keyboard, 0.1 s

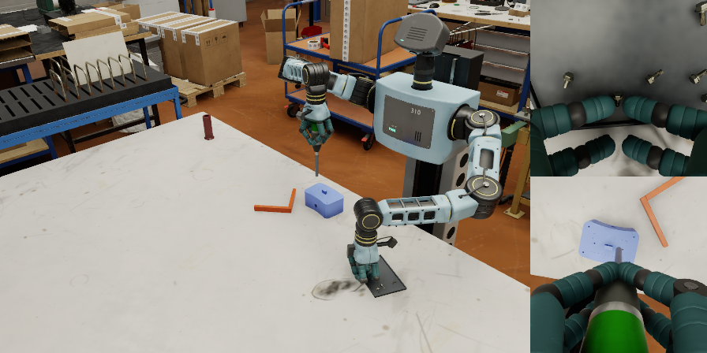R 125 668 1343, 0 100 -2, -75 1 66, 0, tips 19 -6 126, 19 6 127, -19 13 130, -19 -16 130. L 222 932 982, -2 100 -1, 17 0 -99, 4, tips 19 10 109, 19 -10 109, -19 -10 109, -19 11 109. Base. Camera 929, -3 51 86, 100 6 0

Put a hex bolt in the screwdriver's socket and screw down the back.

L> f1
